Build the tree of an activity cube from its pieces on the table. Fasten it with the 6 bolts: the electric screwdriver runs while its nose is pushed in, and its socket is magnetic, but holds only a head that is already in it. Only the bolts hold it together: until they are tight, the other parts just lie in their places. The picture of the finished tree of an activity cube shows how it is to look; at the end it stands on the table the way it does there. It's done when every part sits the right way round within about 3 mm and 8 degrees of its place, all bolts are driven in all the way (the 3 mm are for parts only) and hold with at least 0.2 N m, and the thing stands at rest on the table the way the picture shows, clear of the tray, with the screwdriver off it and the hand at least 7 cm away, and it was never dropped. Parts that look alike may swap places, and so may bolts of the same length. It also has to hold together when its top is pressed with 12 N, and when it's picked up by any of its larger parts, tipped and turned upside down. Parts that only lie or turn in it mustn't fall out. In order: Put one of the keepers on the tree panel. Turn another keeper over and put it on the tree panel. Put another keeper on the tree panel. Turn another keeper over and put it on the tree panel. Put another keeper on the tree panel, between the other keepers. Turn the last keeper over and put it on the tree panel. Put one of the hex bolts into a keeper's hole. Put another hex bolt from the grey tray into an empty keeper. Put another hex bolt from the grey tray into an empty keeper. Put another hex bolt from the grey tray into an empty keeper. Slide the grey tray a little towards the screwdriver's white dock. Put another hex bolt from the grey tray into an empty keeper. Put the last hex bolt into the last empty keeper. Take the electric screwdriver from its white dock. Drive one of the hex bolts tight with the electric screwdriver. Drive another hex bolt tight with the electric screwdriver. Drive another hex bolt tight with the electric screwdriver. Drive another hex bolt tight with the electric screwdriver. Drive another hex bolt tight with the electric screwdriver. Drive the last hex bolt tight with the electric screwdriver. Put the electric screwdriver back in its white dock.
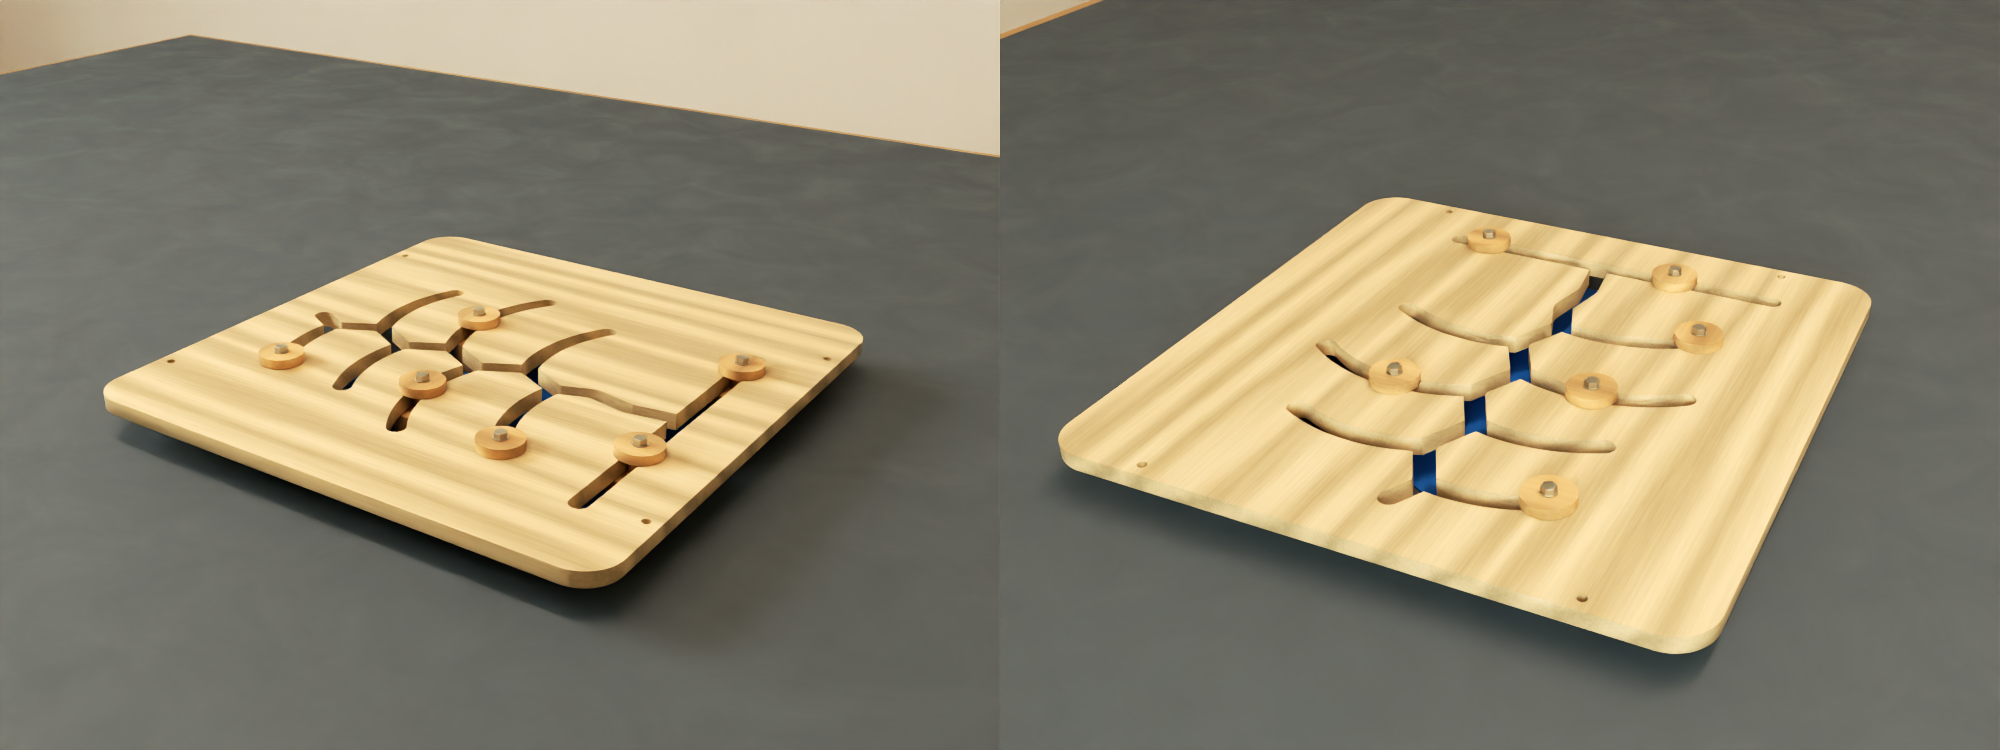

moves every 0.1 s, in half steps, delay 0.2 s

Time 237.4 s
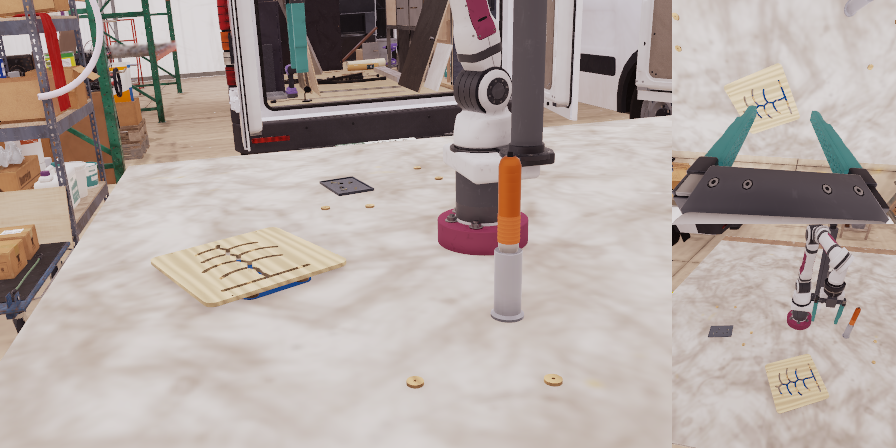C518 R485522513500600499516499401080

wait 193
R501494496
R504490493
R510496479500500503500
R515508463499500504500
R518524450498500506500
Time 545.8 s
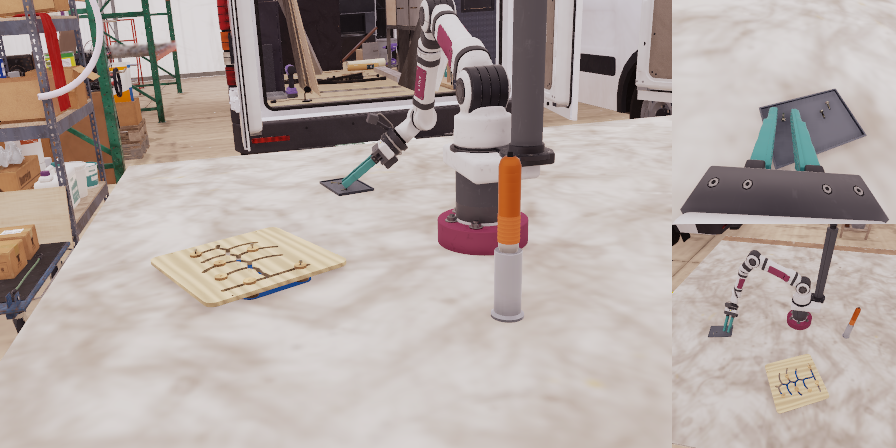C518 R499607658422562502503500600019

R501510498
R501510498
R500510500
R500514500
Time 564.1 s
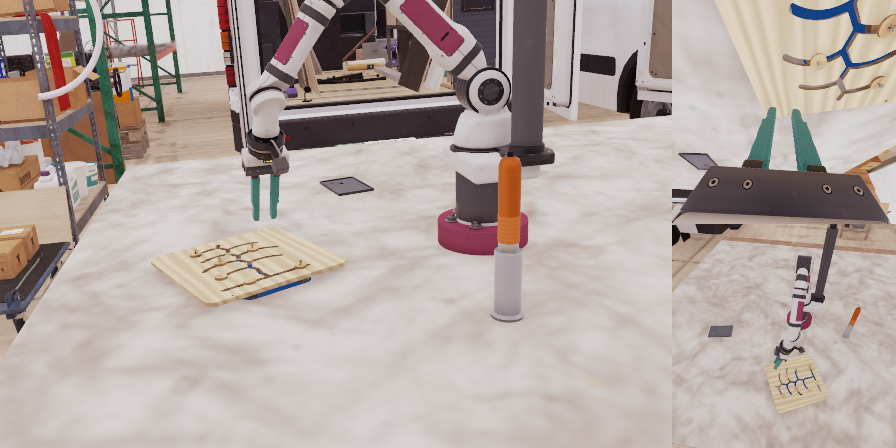C518 R462595564483595527409496459022

R540498583495460493500
R535500574498464493500
R528502566498468493500
R525502563498470493500
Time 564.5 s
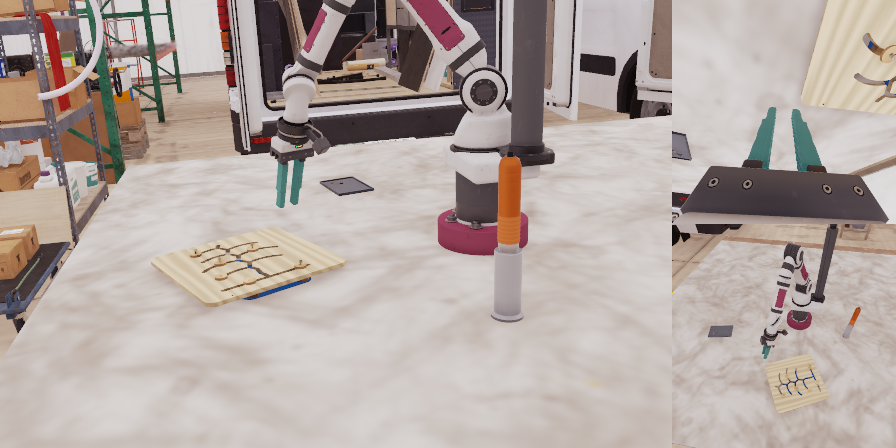C518 R471595582480597516426496433022

R525502563498472493500
R527504564498470493500
R530504570498466493500
R535506579499464492500
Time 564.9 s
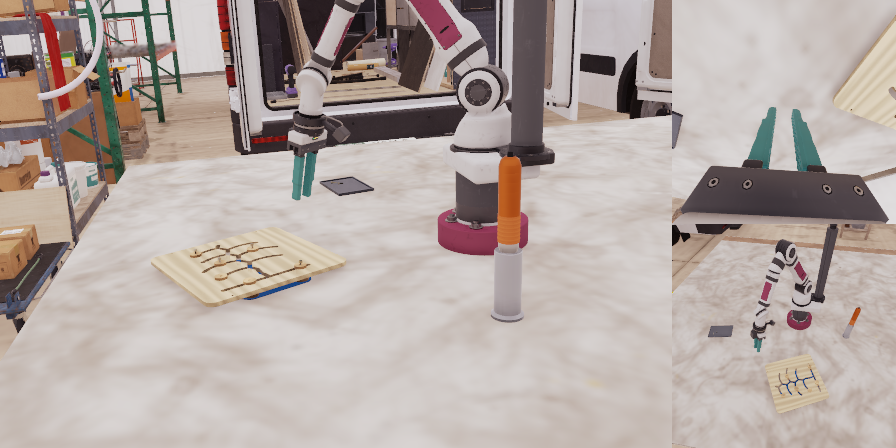C518 R477595596481598509443497418022

R540508586499460492500
R543510591501456490500
R545514596501454490500
R547516600502452488500
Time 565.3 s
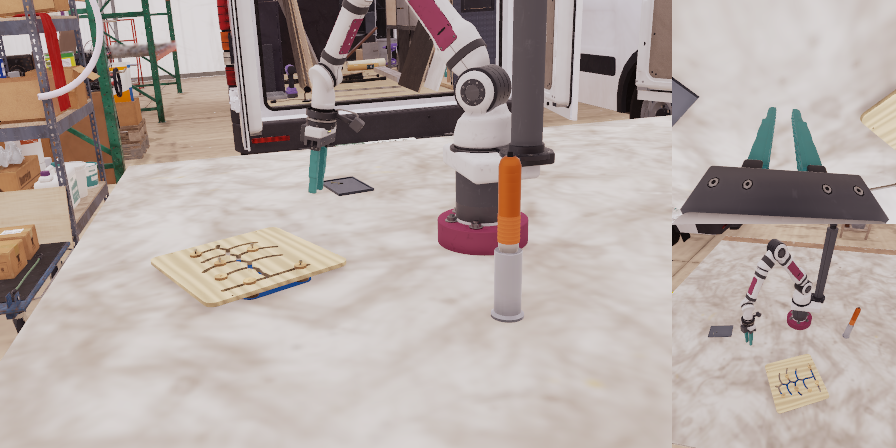C518 R485596612485599502468497405022

R547516600502452488500
R543516591502456488500
R538516582503462490500
R533516570505468491500
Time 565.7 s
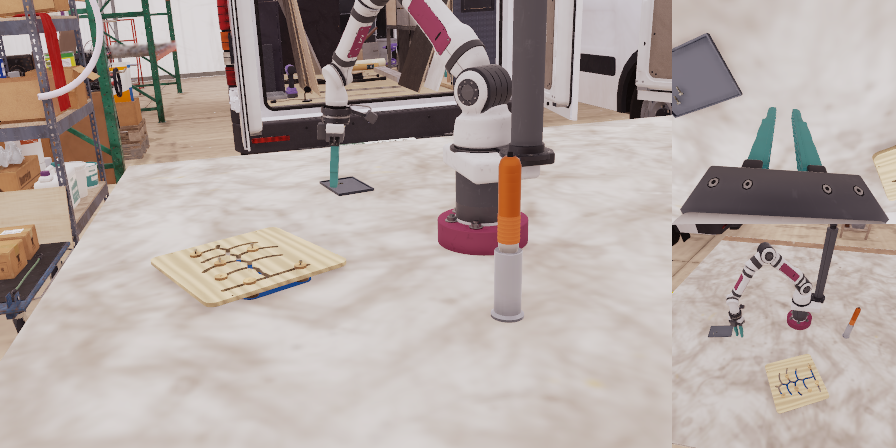C518 R496600633492600497503497400022

R528518557505472494500
R522518545504478495500
R517518535504482495500
R512516523503488497500
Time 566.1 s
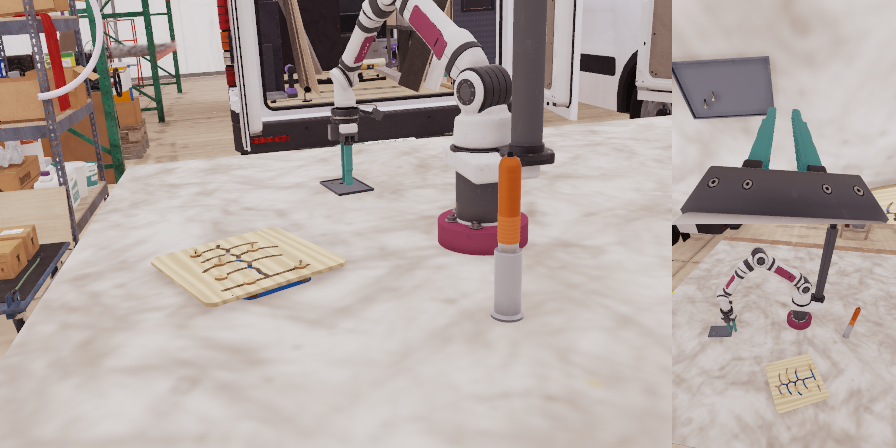C518 R502603646498600497526498403022

R505514512
hold
R500502503501500498500
hold
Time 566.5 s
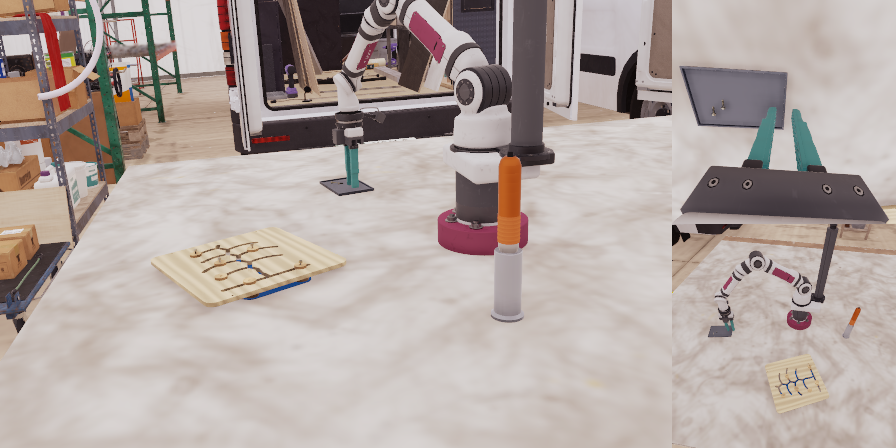C518 R505606651500600498533498405022

hold
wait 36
R500500500500500500495
R501506498
R504514498
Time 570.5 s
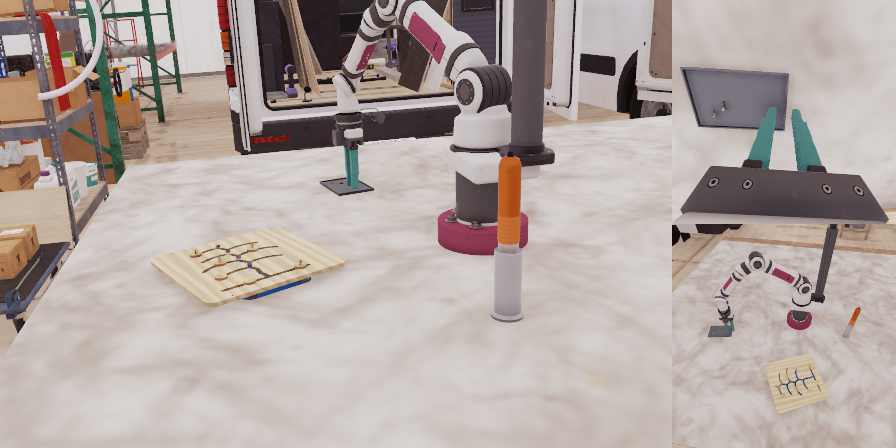C518 R505606651500600498533498405022

R504516498
R504514498
R503510500
hold
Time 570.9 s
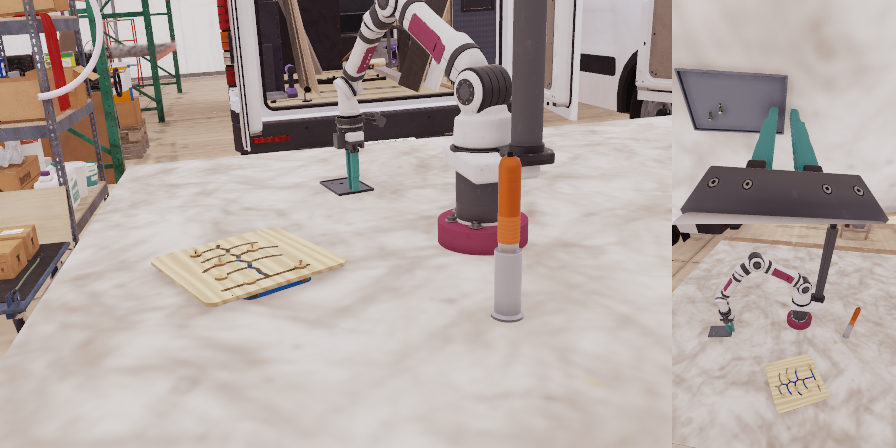C518 R505609651500600498533498405017

hold
R500500500500500500492
hold
hold
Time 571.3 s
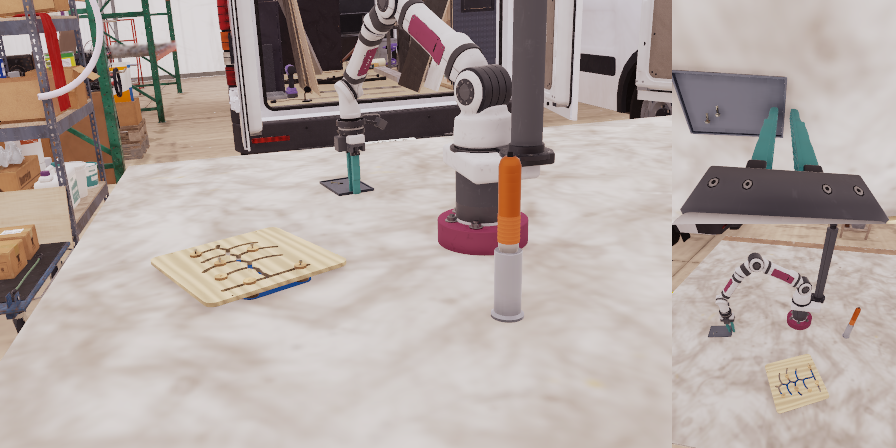C518 R506610651500600498533498405017

R500500500500500500497
hold
R500500500500500500497
hold
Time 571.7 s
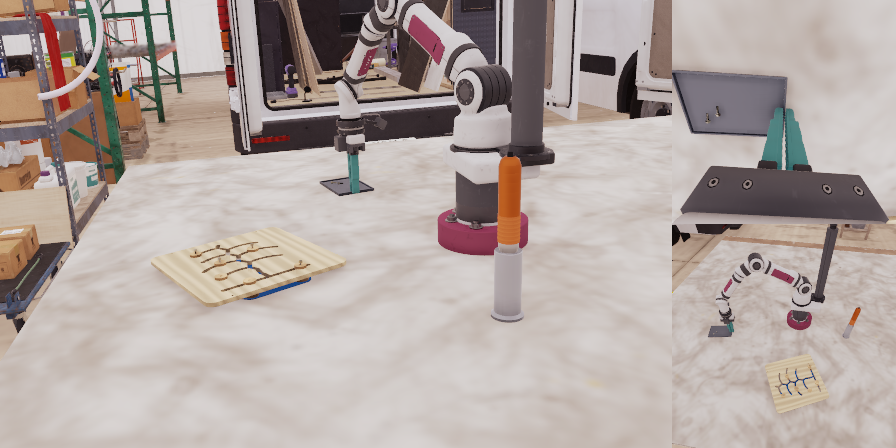C518 R506610651500600498533498406003

hold
hold
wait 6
R501500496
R502502491
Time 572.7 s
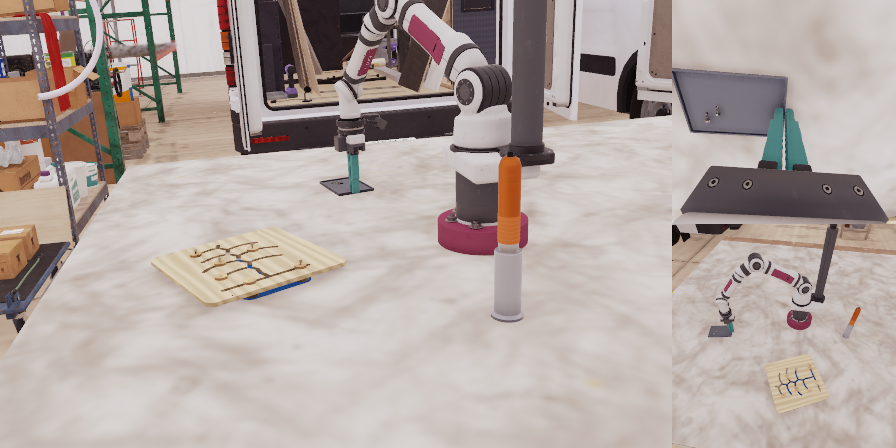C518 R506610651500600498534498406003

R506504484
R511504475
R513506466
R514506462
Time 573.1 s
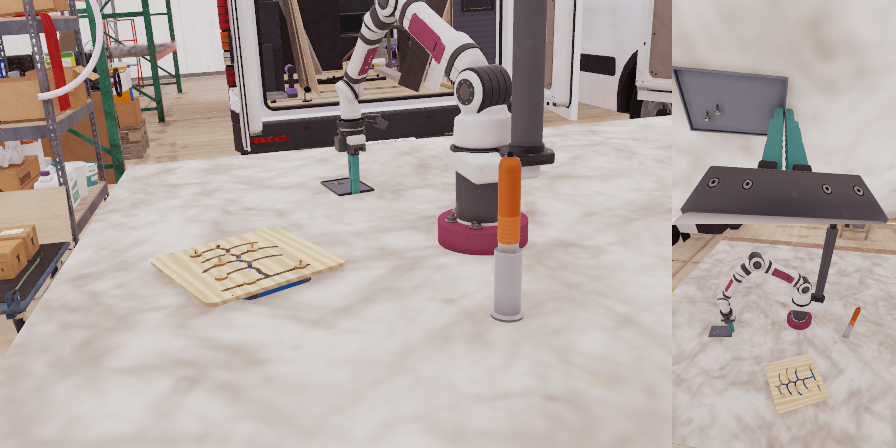C518 R506610649499600500533500406002

R515506460
R515506458
R516506453
R517508455
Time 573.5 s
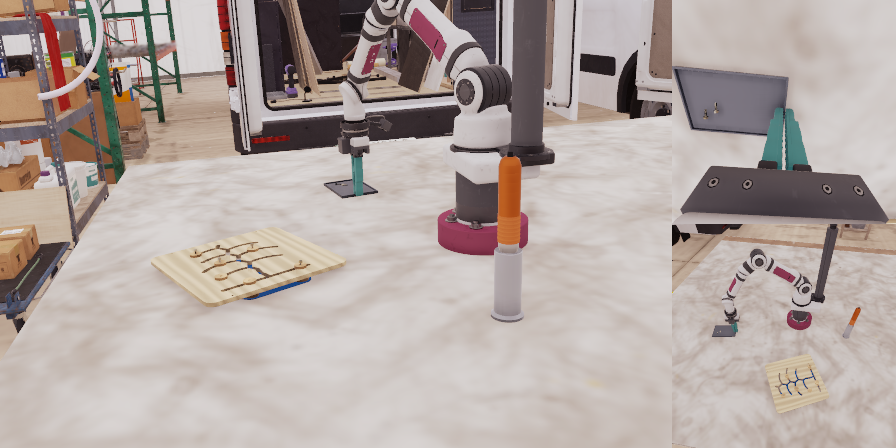C518 R508610643499600501532502405002

R516508456
R517508455
R515508460
R512508463
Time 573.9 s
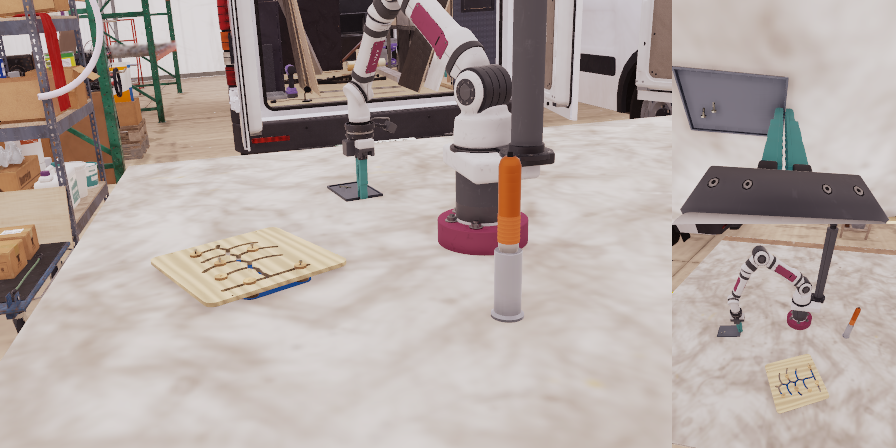C518 R511610636499600500533500406003

R511508468
R509508476
R507508482
R506508487
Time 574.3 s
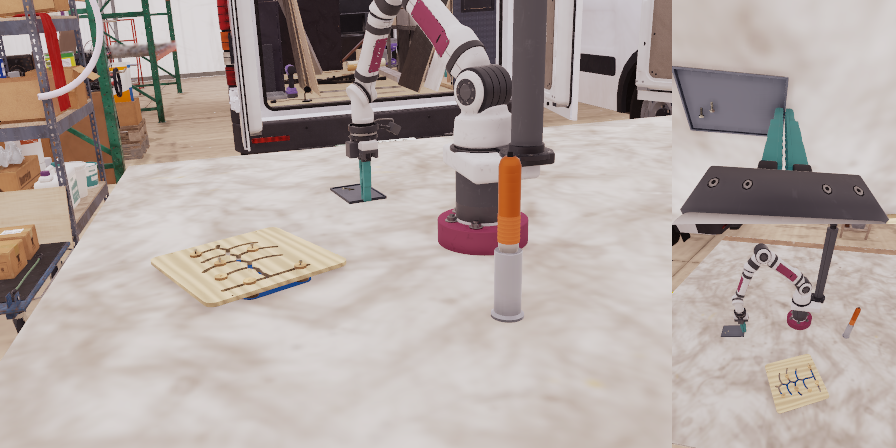C518 R512610631499600500533500405003

hold
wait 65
R504506493
R503504497497500497515
R501504498498500499511
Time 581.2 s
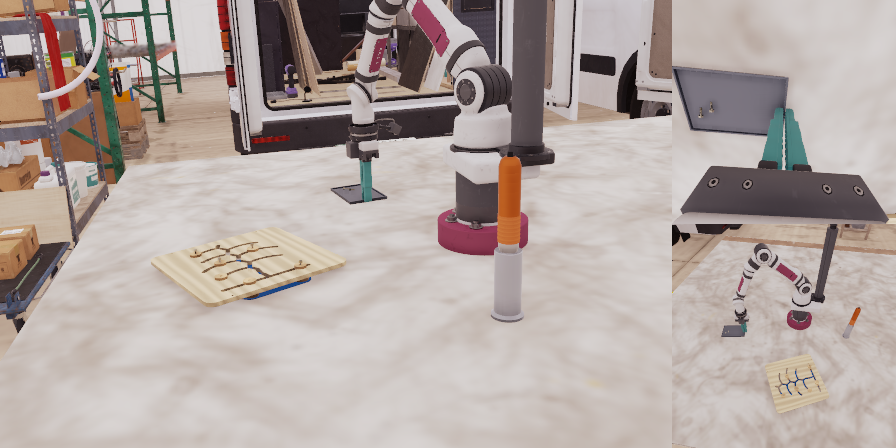C518 R512610631499600500533500405003

hold
hold
hold
R499500502
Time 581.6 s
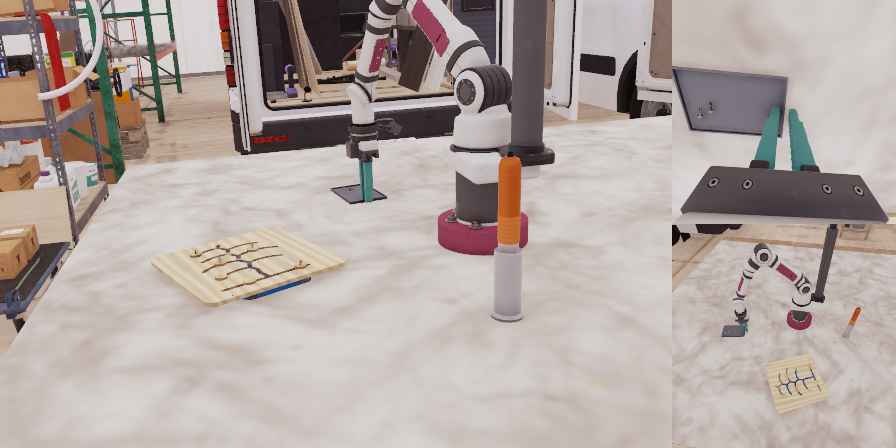C518 R512610630500600499533499405013

R497492503498498499500
R495484509500500494500
R491478516502502488500
R489478522504502483500
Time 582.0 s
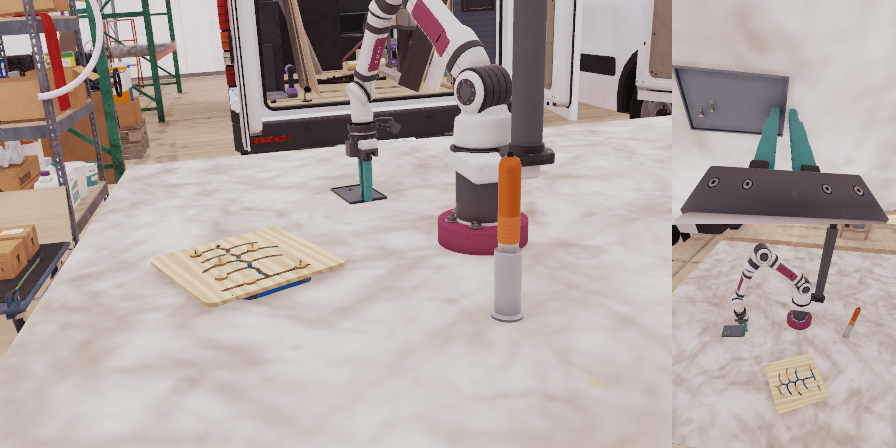C518 R512608631502600499533498406014

R487482531507504480505
R483488538508504475500
R481494541508506472500
R480498543509506471500
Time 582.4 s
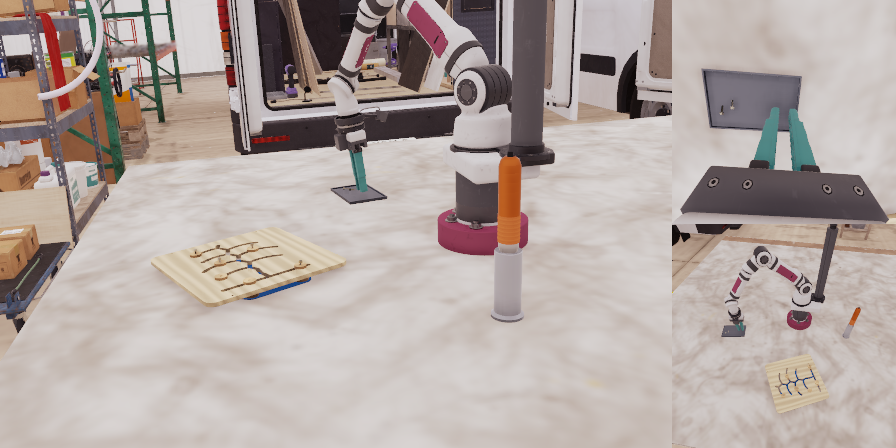C518 R509604638517599503530497405015

R478500547510506469500
R478502547509506471500
R480504546509504471500
R482508543508504472500
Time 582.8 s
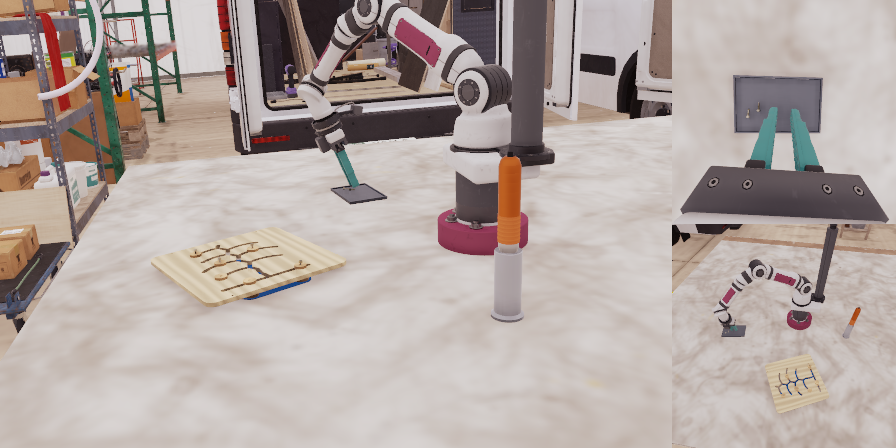C518 R504604648539592506524497403019

R485508540508504475500
R487508531505502481500
R491508524504502485500
R493508518503502490500
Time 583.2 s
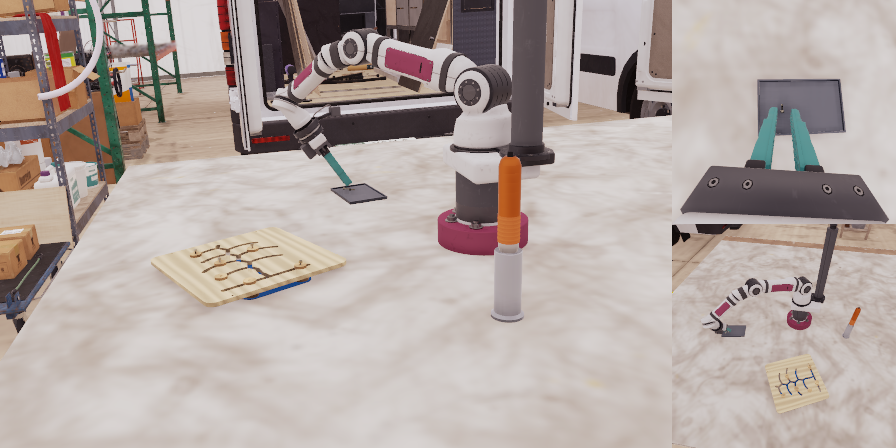C518 R501605656555583509520497402019

R495508512502500494500
R496508507501500496500
R498506506
hold
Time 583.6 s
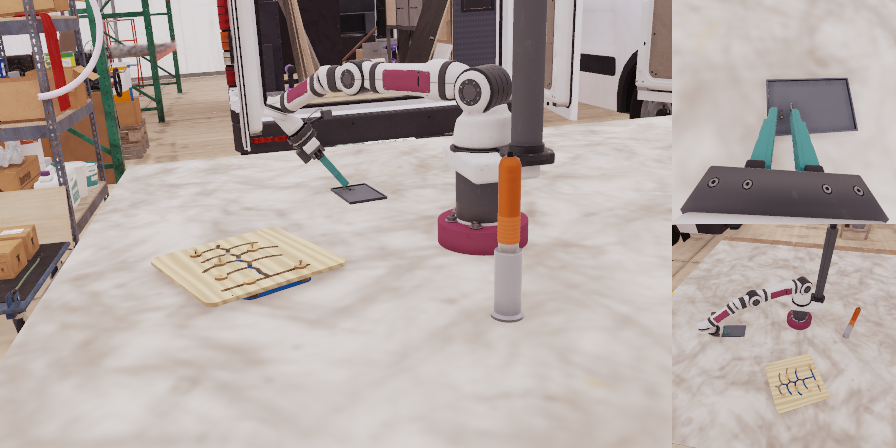C518 R500607658560579509519497402019

R499502502
hold
hold
hold
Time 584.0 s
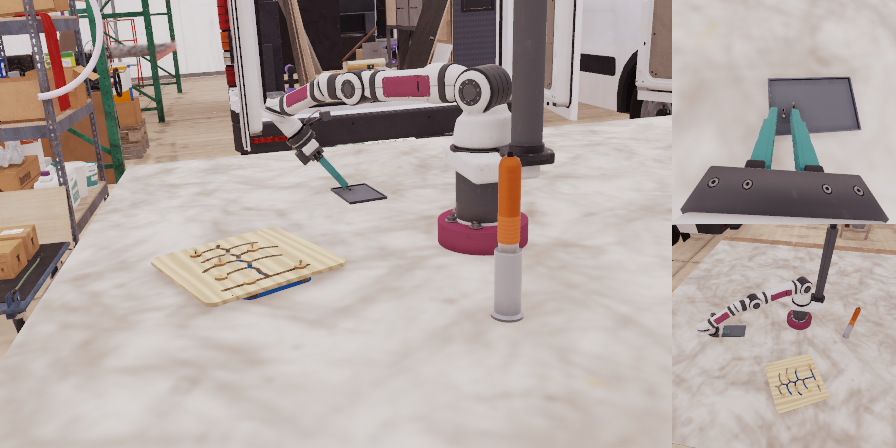C518 R499607659560579509519497402019

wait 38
R500500500501500498494
hold
hold
R500500500500500500497
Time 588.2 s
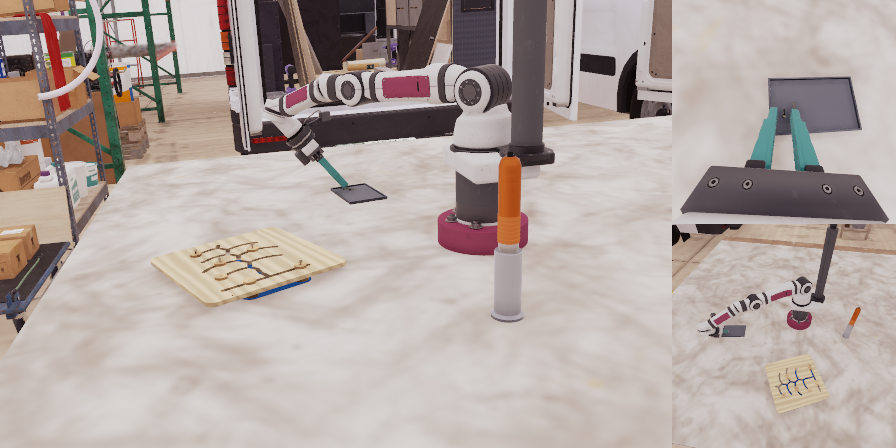C518 R499607659561579510519497402013

R503504500
R503506500
hold
R500504500
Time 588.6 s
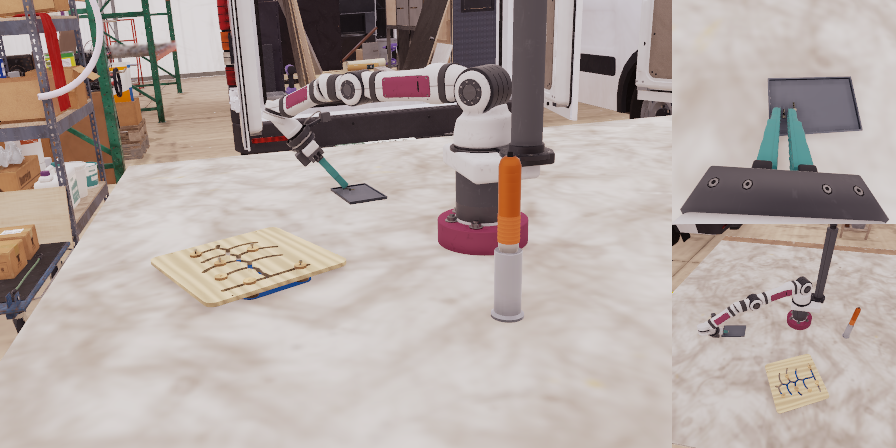C518 R500608659561579510519497402010

R503506500
R503506500
R500504500
R500504500
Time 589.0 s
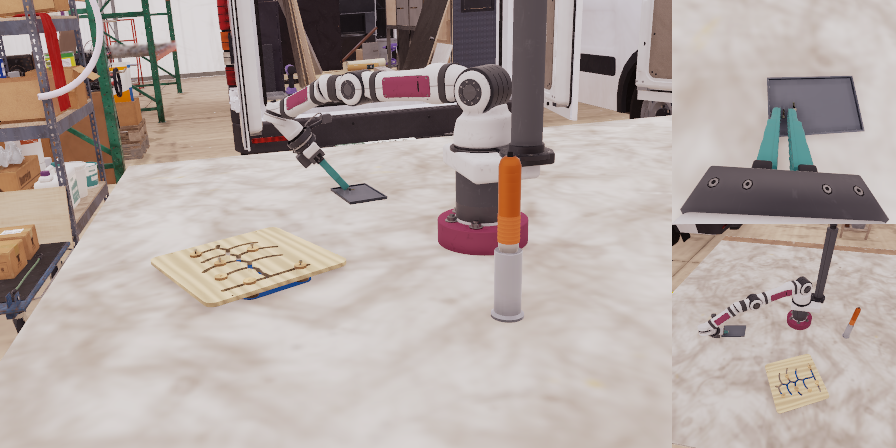C518 R500609659561579510519497402010

R500500500
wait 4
R500500500500500500497
hold
hold
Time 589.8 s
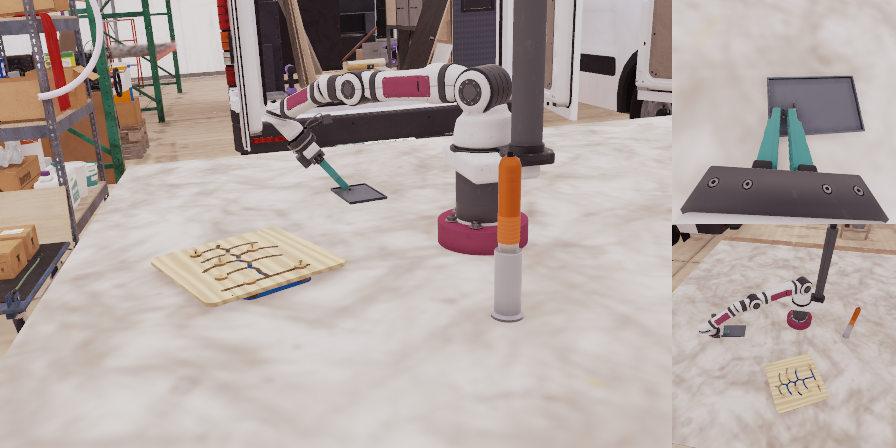C518 R500609659561579510519497402010

R500500500500500500497
hold
hold
hold
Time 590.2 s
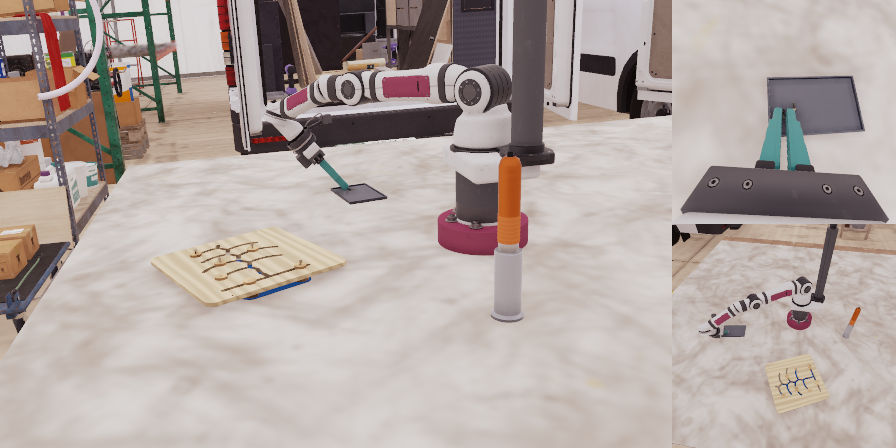C518 R500609659561579510519497402006

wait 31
R498496499
R497490497499500502500
R495484490497500503500
R493478481498500506500
R486474464498498509500
R478468445497496513500
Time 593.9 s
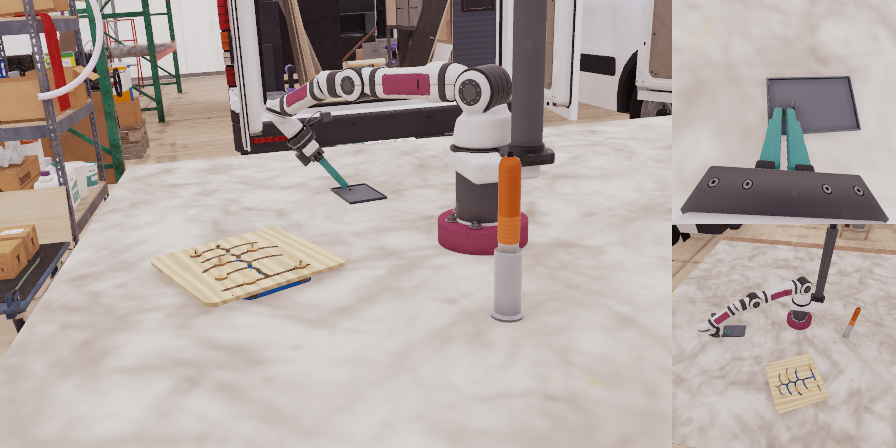C518 R499606657559580509519497402006

R472466424495494519500
R468468408491492524500
R467472399489492525500
R467476399489492525500
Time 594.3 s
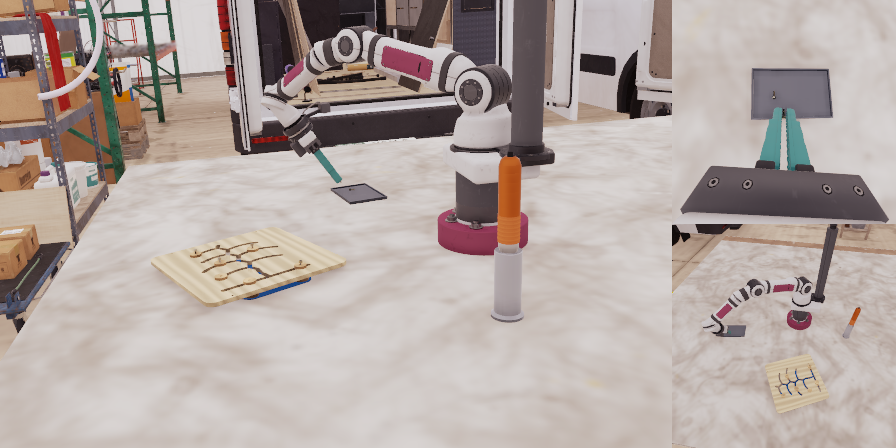C518 R494600644549586509524497403006

R464480399489492525500
R463482398489492525500
R463482398488492527500
R464482397487492525500
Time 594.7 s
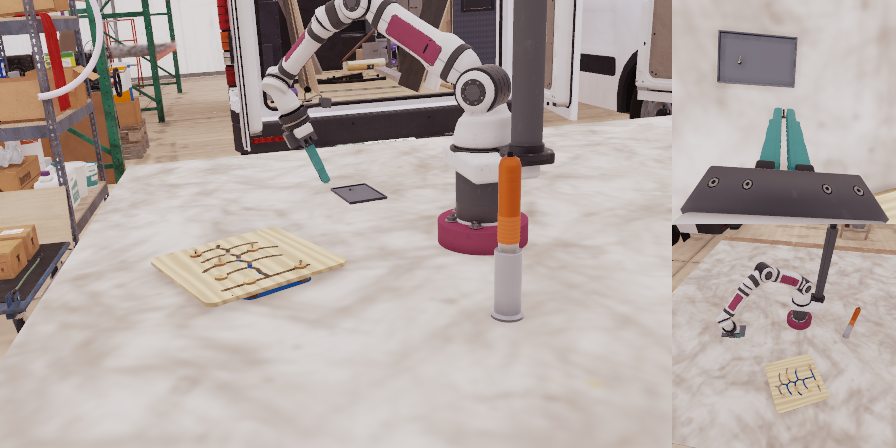C518 R487595622532595507531497405006

R465484395487492525500
R463486395485490527500
R461488394484490526500
R460490393484490526500
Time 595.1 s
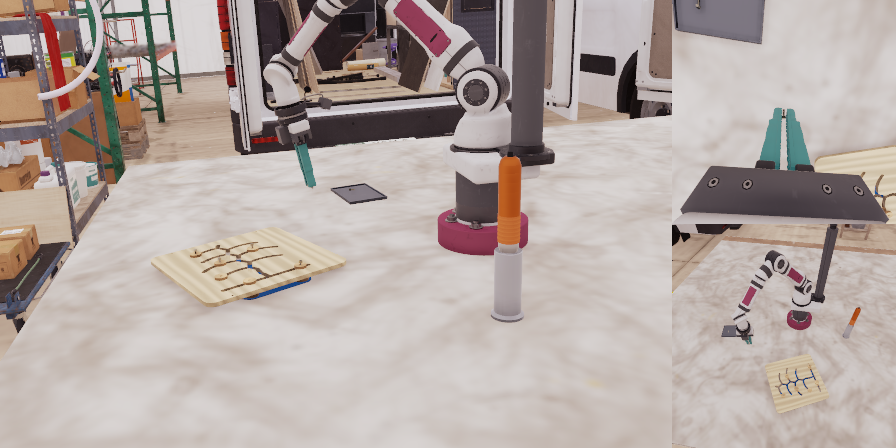C518 R479591600513599501538496408006

R458492394484490526500
R458492394484490526500
R458494394484490526500
R460496396484490526500
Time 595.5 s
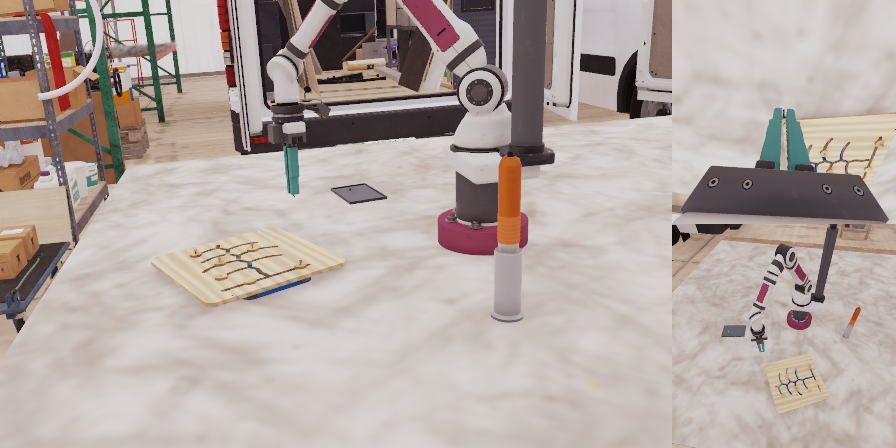C518 R471590577494599492546495411006

R461496394481488526500
R463498395481488526500
R464500397482488524500
R466502398482490521500
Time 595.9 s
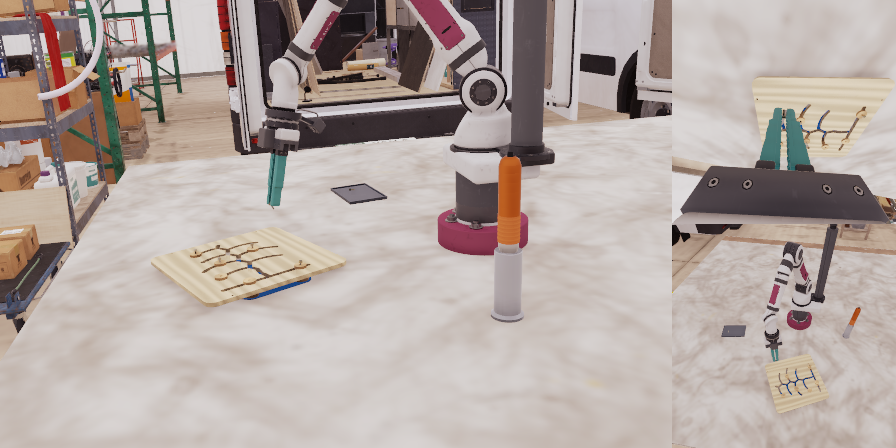C518 R463589554477595480554495416006

R465504402482490521500
R465506408482490521500
R467510415483490520500
R469512422485490518500
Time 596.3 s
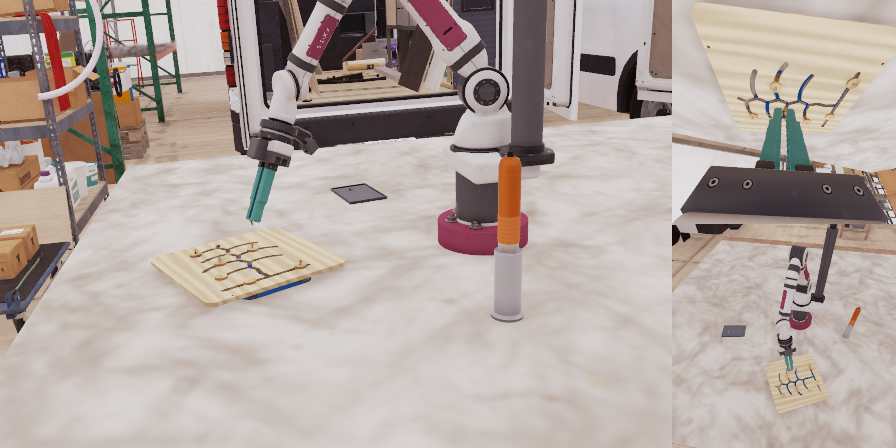C518 R456590533465588467561494421006

R472516427486492517500
R474518434487494515500
R480520446490494512500
R485524462492496509500
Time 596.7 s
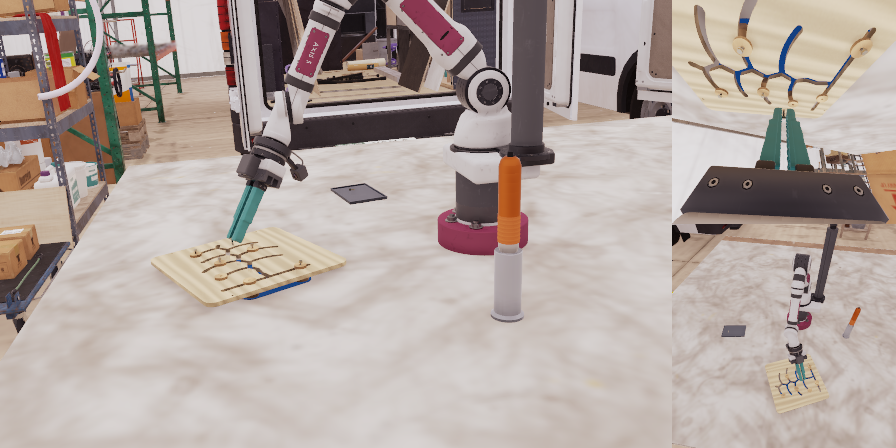C518 R450593516457579457566494425006

R488522477495498506500
R492518488496498505500
R497512495
hold
